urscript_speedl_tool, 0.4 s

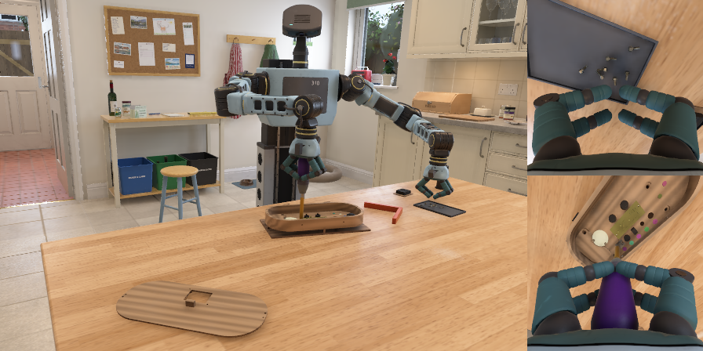R 121 313 1157, -2 100 4, 86 3 -51, 1, tips 19 -9 107, 19 9 107, -19 11 107, -19 -11 107. L 640 450 1455, -2 100 -2, -81 0 59, 7, tips 19 12 109, 19 -12 109, -19 -12 109, -19 12 109. Base. Camera 1228, 1 25 97, 100 -2 0

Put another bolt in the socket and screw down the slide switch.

speedl(in_tool([0.001, 0.001, 0.008, 0.00, 0.00, 0.00]), a=5) # right
rq_move(255) # right
set_thumb([0.000, 0.000, 0.000]) # right
set_index([0.000, 0.000, 0.000]) # right
set_middle([0.000, 0.000, 0.000]) # right
set_ring([0.000, 0.000, 0.000]) # right
speedl(in_tool([0.000, 0.000, 0.000, 0.00, 0.00, 0.00]), a=5) # left
rq_move(238) # left
set_thumb([0.000, 0.000, 0.000]) # left
set_index([0.000, 0.000, 0.000]) # left
set_middle([0.000, 0.000, 0.000]) # left
set_ring([0.000, 0.000, 0.000]) # left
set_base([0.000, 0.000, 0.000])
